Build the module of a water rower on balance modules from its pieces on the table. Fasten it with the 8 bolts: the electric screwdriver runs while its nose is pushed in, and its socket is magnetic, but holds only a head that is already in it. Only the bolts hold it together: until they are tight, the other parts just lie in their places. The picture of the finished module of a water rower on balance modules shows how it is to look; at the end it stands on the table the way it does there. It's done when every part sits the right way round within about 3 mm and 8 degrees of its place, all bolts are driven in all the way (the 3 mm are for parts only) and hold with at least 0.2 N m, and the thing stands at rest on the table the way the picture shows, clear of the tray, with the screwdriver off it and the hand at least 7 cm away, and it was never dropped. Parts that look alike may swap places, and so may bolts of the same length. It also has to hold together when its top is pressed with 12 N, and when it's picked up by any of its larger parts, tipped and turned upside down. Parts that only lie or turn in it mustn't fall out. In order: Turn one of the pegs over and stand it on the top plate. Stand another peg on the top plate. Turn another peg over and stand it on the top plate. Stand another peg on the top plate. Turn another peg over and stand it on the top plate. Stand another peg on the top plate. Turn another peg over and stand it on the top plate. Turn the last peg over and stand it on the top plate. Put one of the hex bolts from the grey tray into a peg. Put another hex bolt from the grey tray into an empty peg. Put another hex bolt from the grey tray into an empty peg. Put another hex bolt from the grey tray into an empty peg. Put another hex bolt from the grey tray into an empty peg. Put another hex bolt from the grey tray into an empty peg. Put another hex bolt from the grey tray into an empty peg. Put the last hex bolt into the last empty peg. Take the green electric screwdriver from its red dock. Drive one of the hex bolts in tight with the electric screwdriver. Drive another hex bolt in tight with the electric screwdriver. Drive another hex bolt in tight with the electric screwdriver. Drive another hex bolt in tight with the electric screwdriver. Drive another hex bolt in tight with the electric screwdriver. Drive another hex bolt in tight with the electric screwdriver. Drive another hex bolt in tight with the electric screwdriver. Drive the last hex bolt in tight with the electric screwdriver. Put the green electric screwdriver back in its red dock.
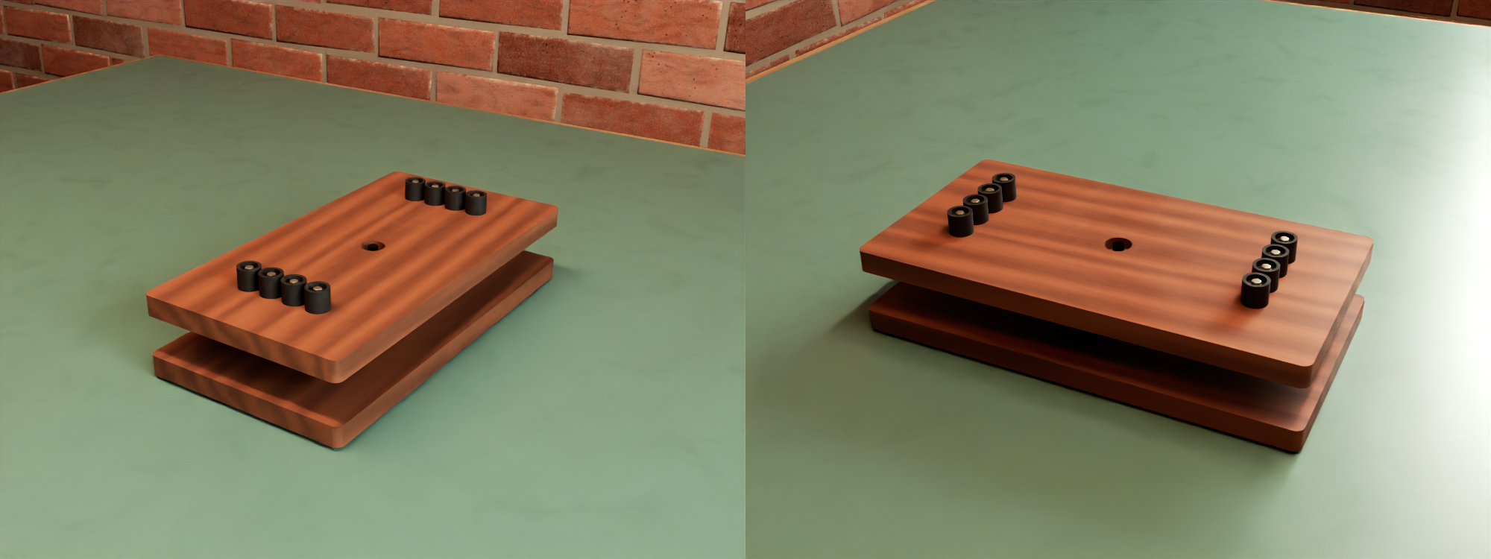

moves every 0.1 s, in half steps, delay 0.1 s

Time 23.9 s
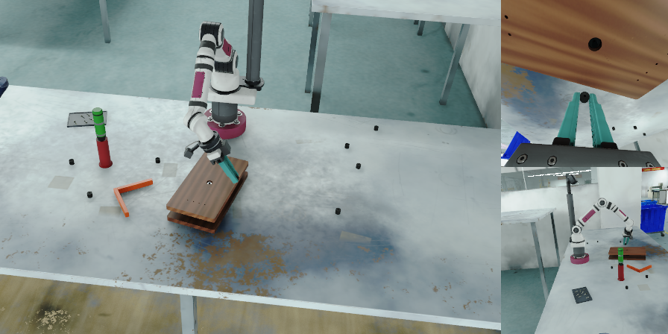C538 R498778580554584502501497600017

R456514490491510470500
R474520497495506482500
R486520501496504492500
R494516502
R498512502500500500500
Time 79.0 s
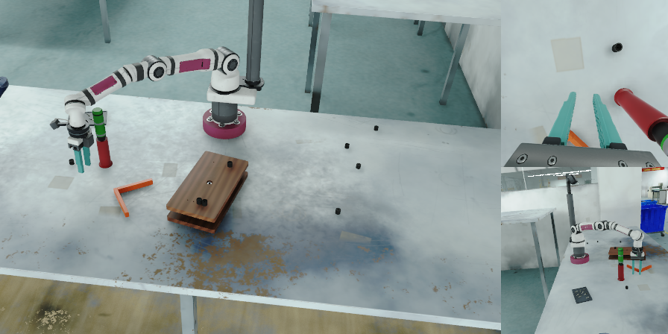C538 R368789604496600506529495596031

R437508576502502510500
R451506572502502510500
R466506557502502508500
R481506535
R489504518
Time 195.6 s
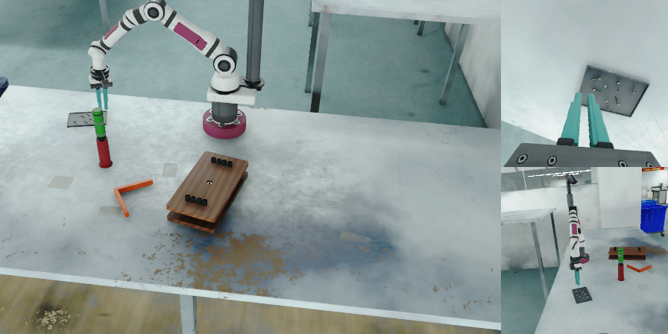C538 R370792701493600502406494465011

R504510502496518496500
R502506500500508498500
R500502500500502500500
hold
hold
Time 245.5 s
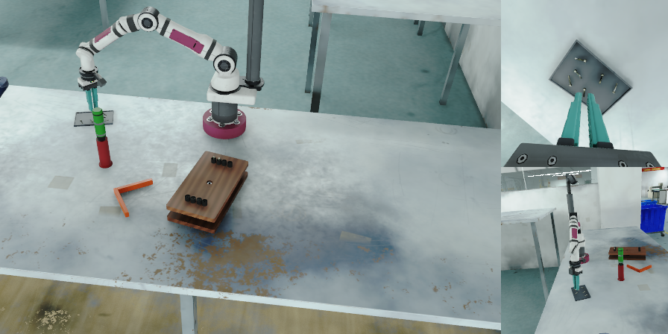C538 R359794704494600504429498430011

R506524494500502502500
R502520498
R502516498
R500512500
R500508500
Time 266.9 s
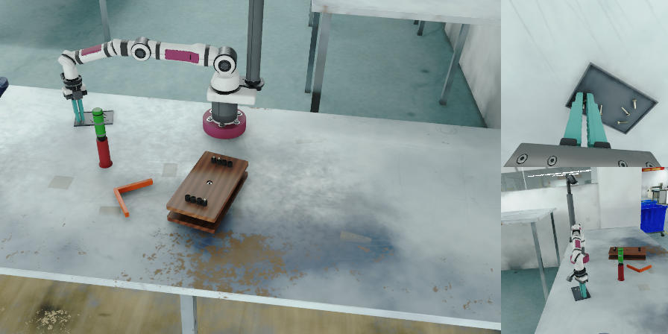C538 R343800693506600495581498558007

R511468466498514494500
R520466449496522492500
R527466425496532488500
R533468409497538484500
R536468399497542482500
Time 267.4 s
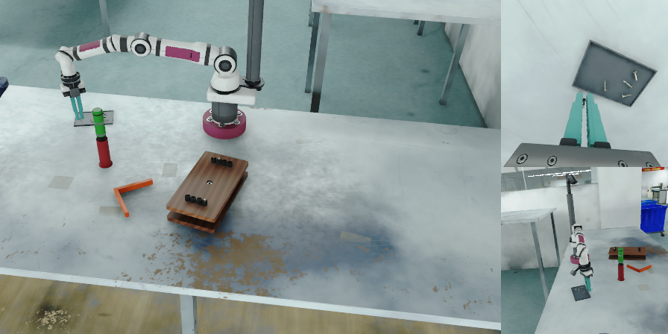C538 R346792682510599493589494544007

R534466399497542482500
R536468399497542482500
R540468401497542482500
R540468403499542482500
R540466403499542482500
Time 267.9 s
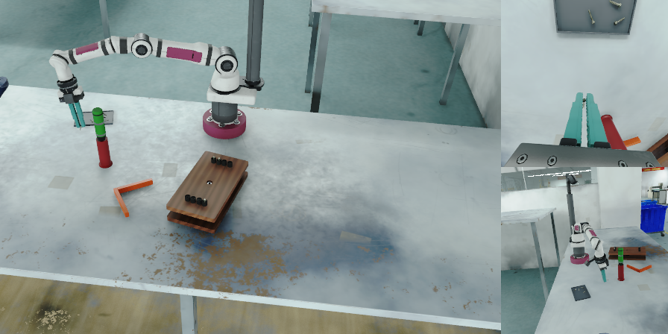C538 R356784657520597485598481509007

R539466405499540482500
R539464405499540482500
R541464405499540482500
R544462402501540482500
R550464402503538480500
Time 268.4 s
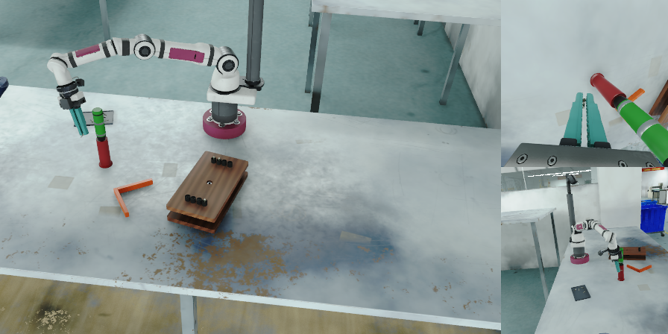C538 R367775633527593476590467473007

R556470402505536476500
R561476408507534474500
R567482416507532472500
R575488423507530470500
R581492427509530466500
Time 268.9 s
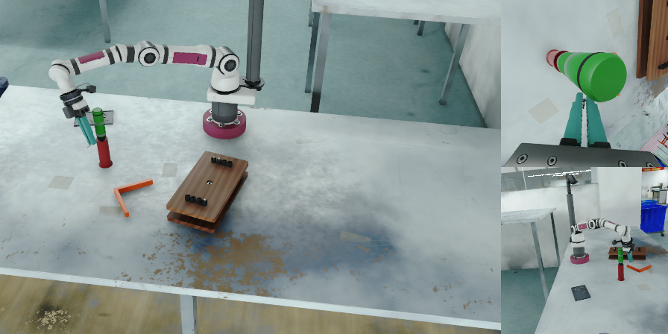C538 R382768609537588471569453445007

R587496431509530462500
R592502433510530458500
R596508437512530454500
R600512442514532452500
R600512446514532448500
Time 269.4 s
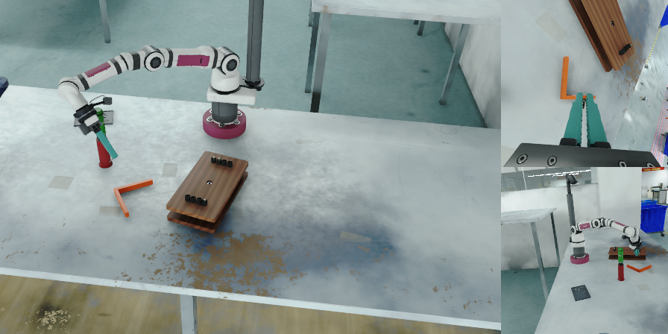C538 R404767593554578467538443427007

R600510448514532448500
R598508446516532449500
R596506441518530449500
R592508439520530447500
R590508441520530447500
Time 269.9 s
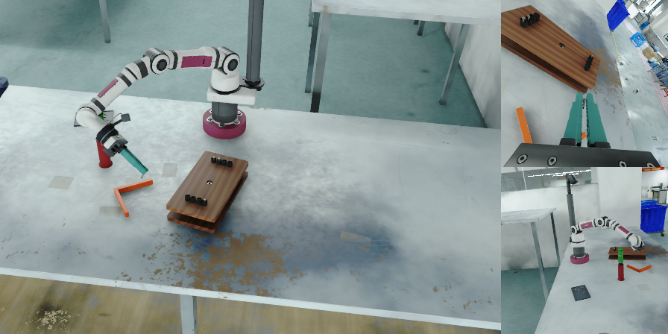C538 R434769576574552457485450414007

R590508443522530449500
R588510445522528449500
R578510451520526453500
R564508458517522461500
R545506470513516472500
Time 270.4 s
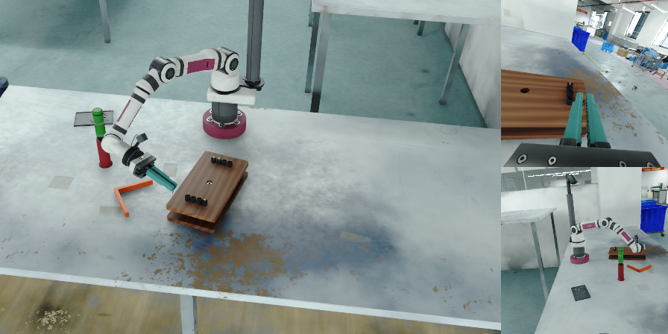C538 R458770561580526445448483416007

R529506481509510482500
R514504491504506490500
R504502496
hold
hold
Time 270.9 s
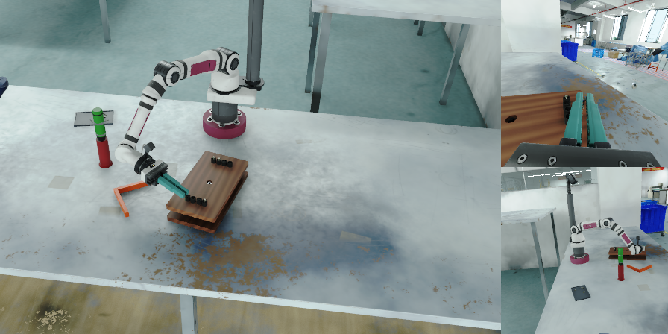C538 R465770556578518440439498421007

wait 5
R502500500
R506500502
R516500507
R524500509
R532500511
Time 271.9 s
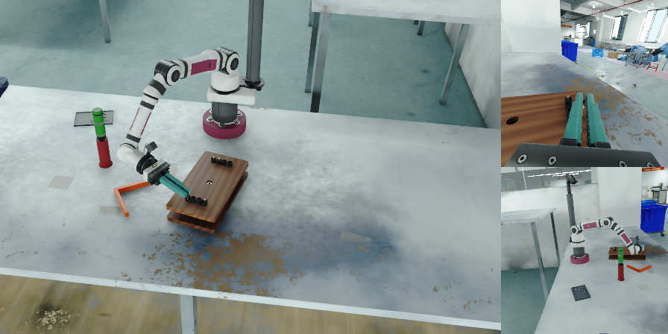C538 R467770557578518439439498421007

R536502513
R532504513
R524506511
R516508507
R508510502
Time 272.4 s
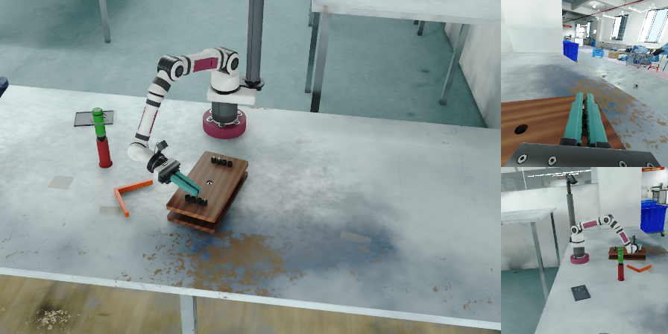C538 R474771560578518440439498421007

R502510500
R500508500
R500508500
R500506500
R500504500
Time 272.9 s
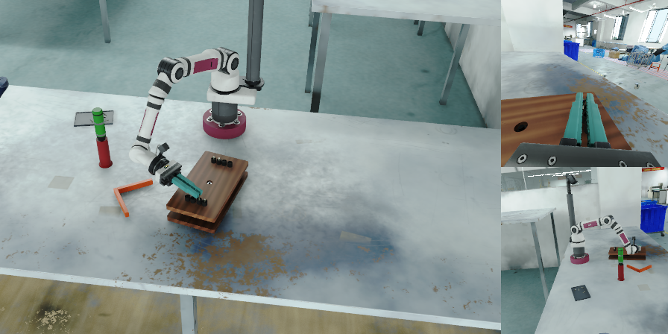C538 R475773560578518440439498421007

hold
R500502502
hold
hold
hold
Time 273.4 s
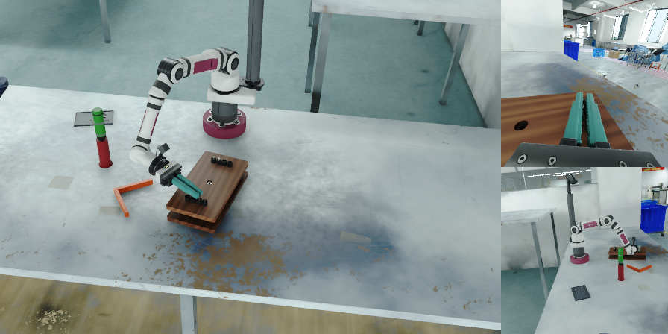C538 R475774560578518440439498421007

hold
hold
hold
R500502498
R500506498
R500508498
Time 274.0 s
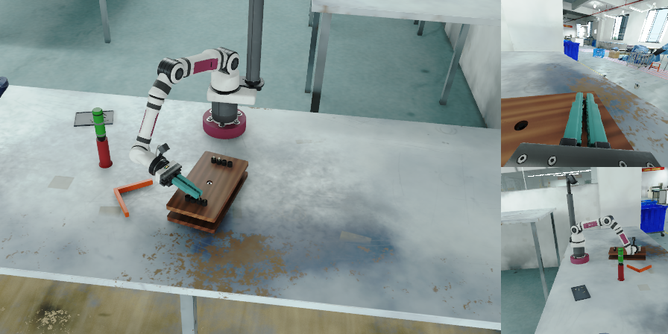C538 R475774560578518440439498421007

R498508500
R498506500
R500506500
hold
hold
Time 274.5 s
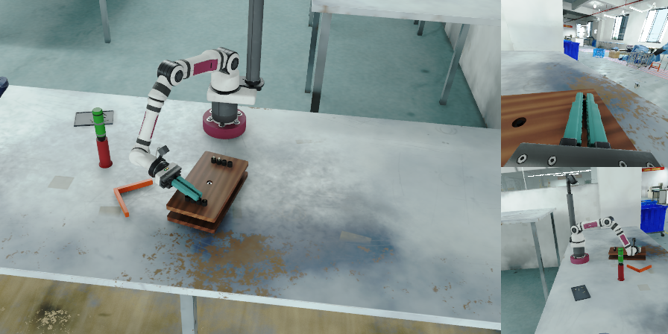C538 R475776560578518440439498421007

hold
hold
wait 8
R500500500500500500514
R500500500500500500504
hold
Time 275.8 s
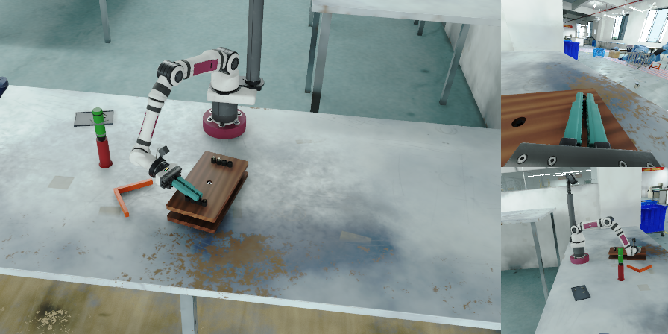C538 R475776560578518440439498421007

hold
hold
hold
hold
hold
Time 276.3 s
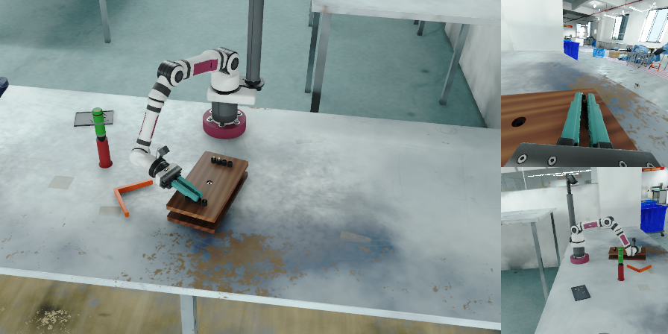C538 R475776560578518440439498421011

hold
R500498500
R500494500
R498488500
R494480504502500500500
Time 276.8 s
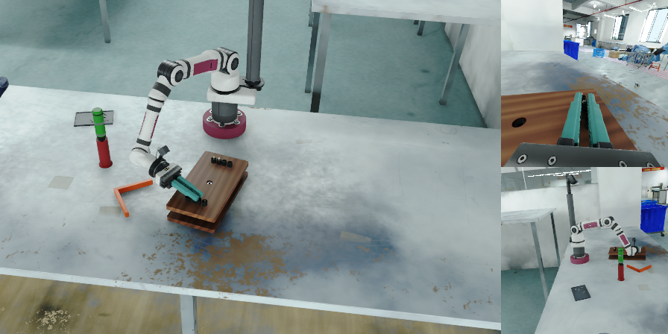C538 R475776560578518440439498421011

R490474510504500502500
R481478523508500508500
R469484539512498512500
R456494554517498519500
R449502570523498523500
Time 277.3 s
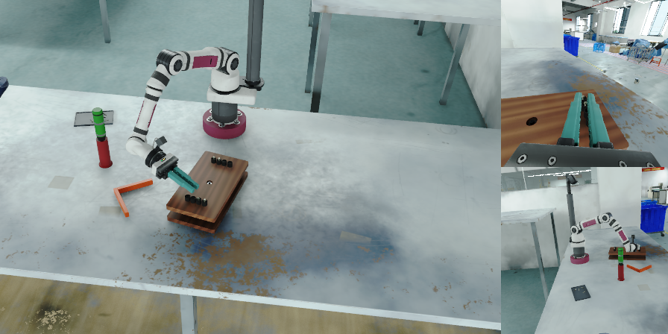C538 R471771565577525441439499421011

R443510580527500527500
R441514584527500529500
R441514586527500529500
R441510584527500529500
R441506584527500527500
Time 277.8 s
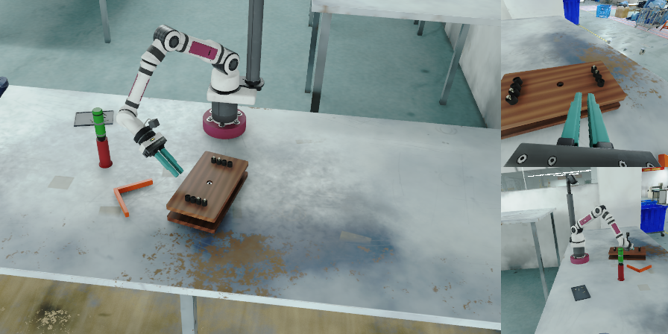C538 R456773585567553448438502422011

R439508586525502527500
R437512588523502525500
R435514588521504523500
R433514588519504519500
R431514590517504519500
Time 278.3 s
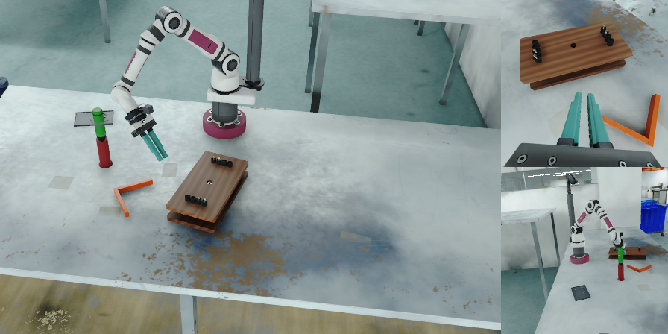C538 R440776607551576459435503424011

R431514590515504517500
R431514592515504517500
R429516589515504515500
R427518585515506515500
R425518579517506515500
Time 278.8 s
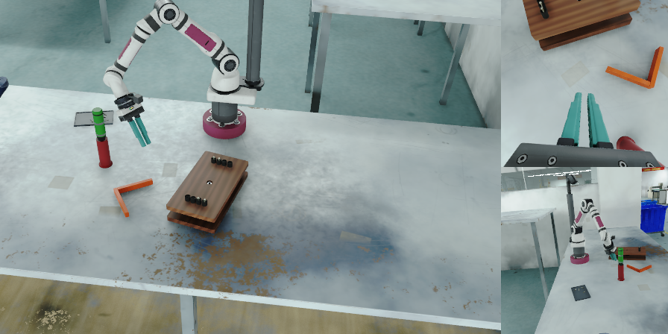C538 R422780630538586467431503428011

R425514575517504515500
R421516573517504515500
R419518575517506515500
R417518575517506515500
R417520577517506517500
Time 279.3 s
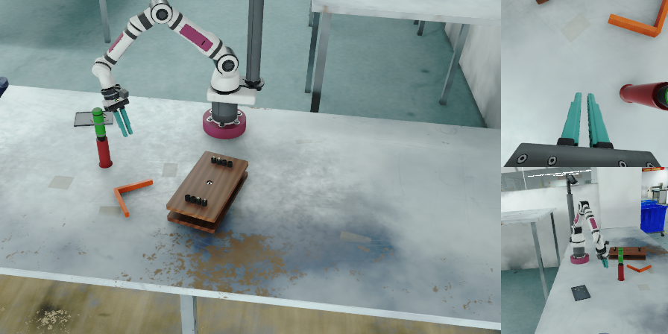C538 R402784650526594477427504432011

R419518577517506517500
R421514579517508517500
R421508579515508517500
R419502577515506519500
R419502577515506519500
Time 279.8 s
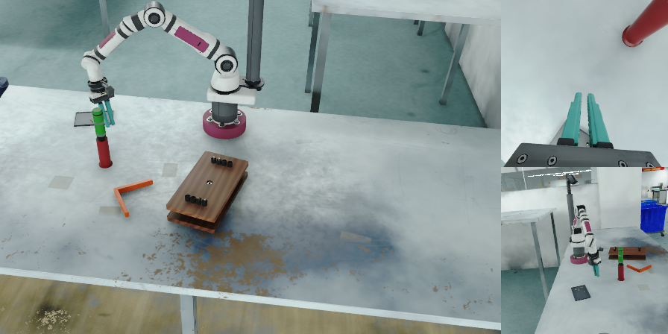C538 R382788670513599489422503437011

R421506577517508519500
R429508573515508519500
R440506564513506516500
R452506552512504512500
R467504537508502510500
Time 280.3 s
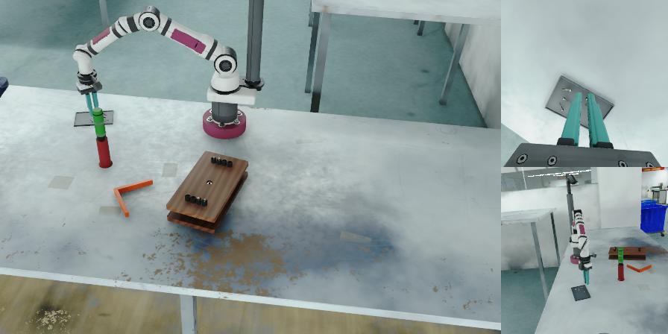C538 R364789687500600500419500442011

R481504521
R492502508502500504500
hold
R498500500
hold
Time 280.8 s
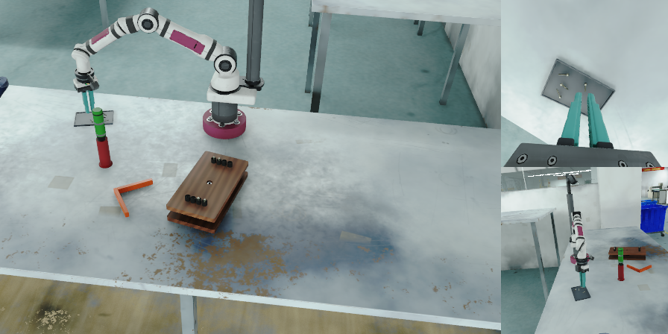C538 R358790694494600504418498443011

hold
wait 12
R502502500
R502508498
R502514496500496500500
R504522492500494500500
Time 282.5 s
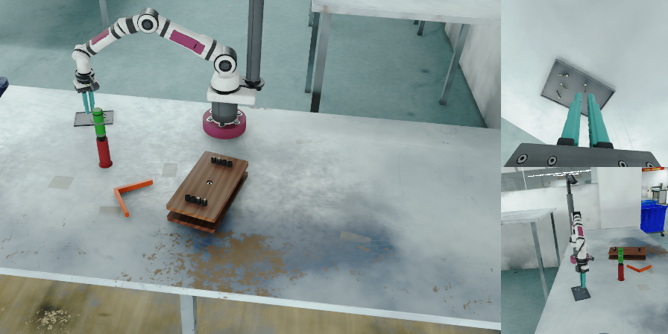C538 R358791694494600504418498442011

R506530492500494500500
R506532492500494500500
R504528494
R502524496500498500500
R500520498
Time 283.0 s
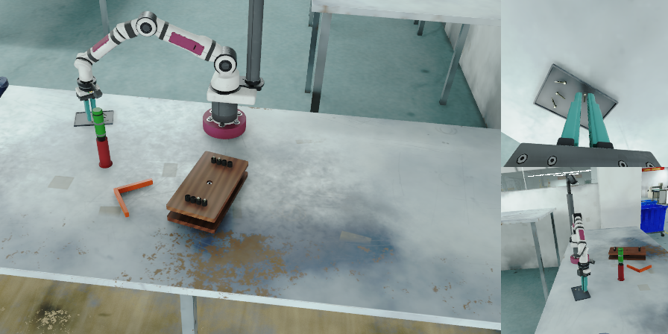C538 R360798692494600504421498439011

R500514500
R500508500
hold
R500502500
R500502500500500500490
hold
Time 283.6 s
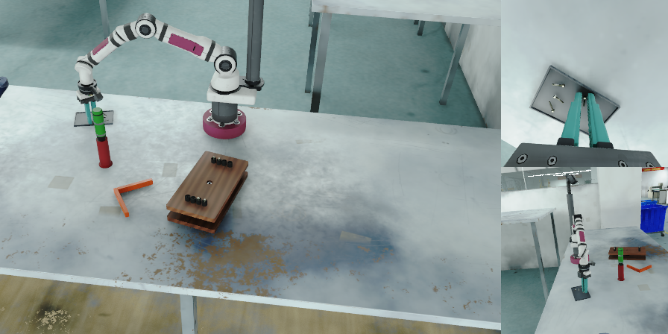C538 R360800692494600504421498438011

hold
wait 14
R500498500
R500490498
R506482490498500500500
R515476481496500498500
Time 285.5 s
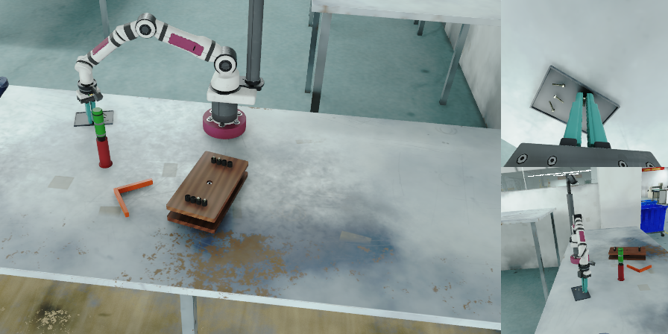C538 R360800692494600504421498438007

R529476465490500494500
R544478448484500489500
R561480430479500485500
R573482417475502483500
R579486411473502481500
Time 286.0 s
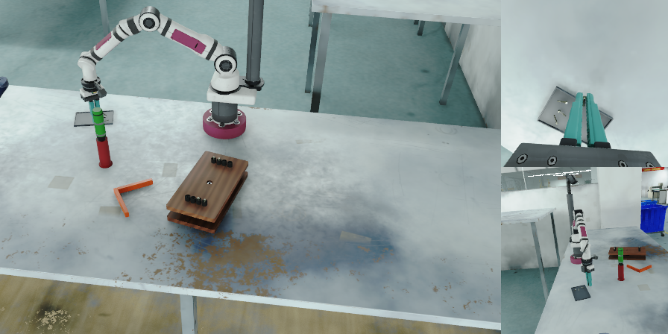C538 R369794681499600494421496439007

R579488409473502481500
R577486407471500481500
R577484407471500481500
R577484409471502481500
R575486415473502483500
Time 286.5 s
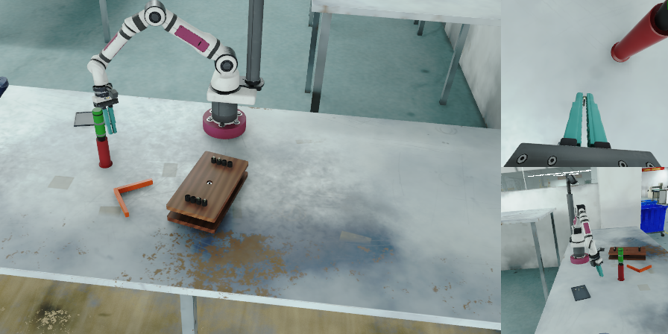C538 R389790657514595472420494441007

R575484415473502483500
R575482415473502483500
R573482411473502481500
R573482407471502481500
R573482407471502481500
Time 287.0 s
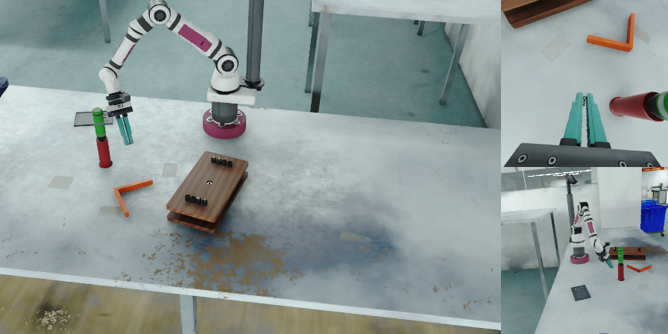C538 R407786637524585453418492444007

R573482409473500481500
R571482411475500483500
R567480412475500483500
R563480410475500481500
R563482408475500481500
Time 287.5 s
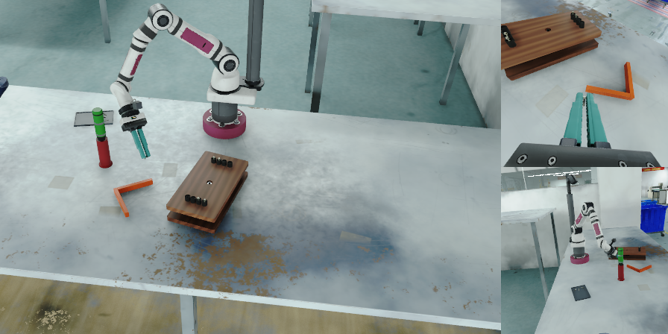C538 R427781610537566435416493446007

R561482406475498481500
R560482404477498481500
R556484404477498481500
R554486404477498483500
R556484404475498481500
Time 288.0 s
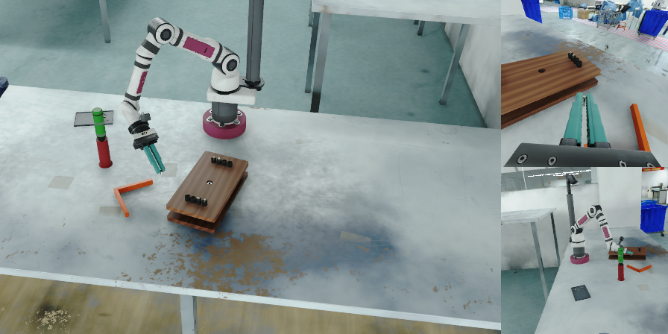C538 R443776586548545425417496445007

R558482404475498481500
R553484412479498483500
R543488425482500487500
R530492447486500490500
R519496467490500494500
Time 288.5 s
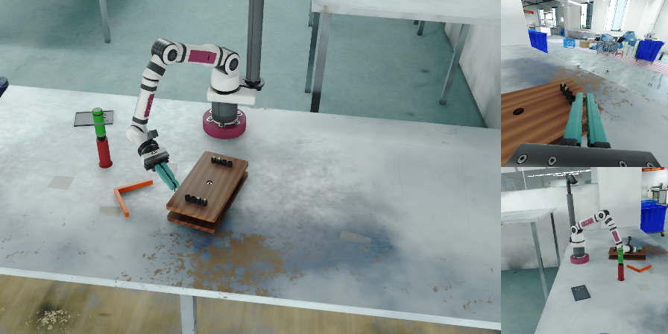C538 R457771563555523420418498443007

R511498482
hold
hold
hold
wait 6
R504500502
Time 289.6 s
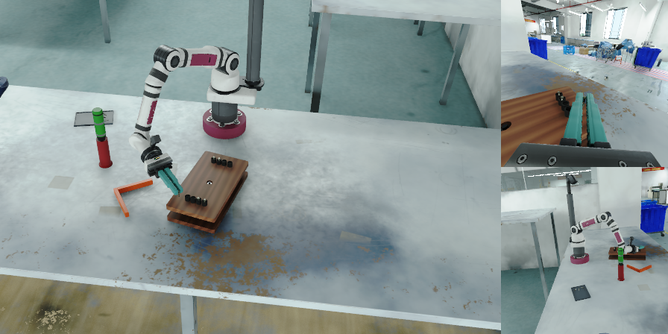C538 R459771558555518419418498443007

R512500502
R522502503
R530502505
R534504507
R534504507
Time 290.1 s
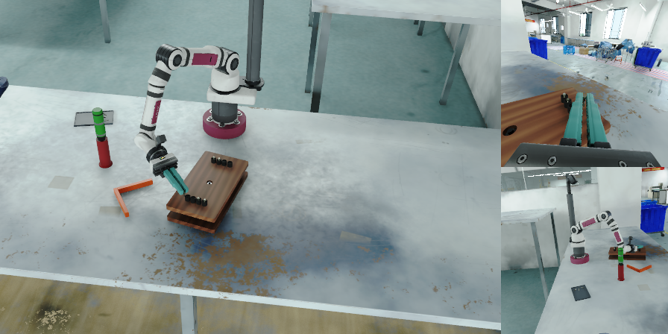C538 R464771559555518419417497444007

R530506505
R522508503
R512510502
R504510502
R500510500
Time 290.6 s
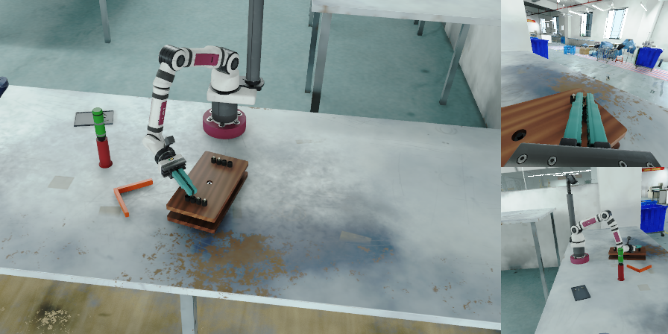C538 R470773560555518419418497443007

R500510500
hold
R500504500
hold
R500502500
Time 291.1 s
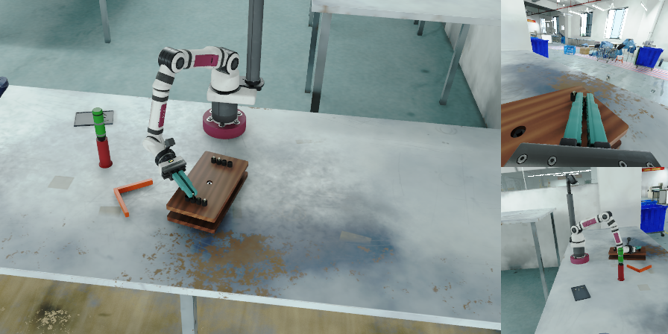C538 R470775560556518419418498443007

hold
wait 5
R500502500
R500504500
R500506500
hold
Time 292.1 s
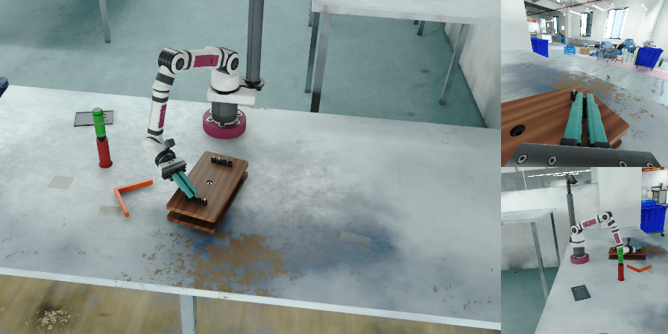C538 R470776560556518419418498443007

R500504500
hold
hold
hold
hold
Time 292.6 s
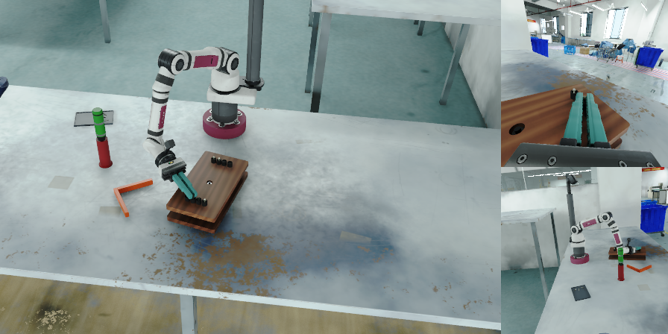C538 R470776560555518419418498443007

hold
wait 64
R500500500500500500514
R500500500500500500504
hold
hold
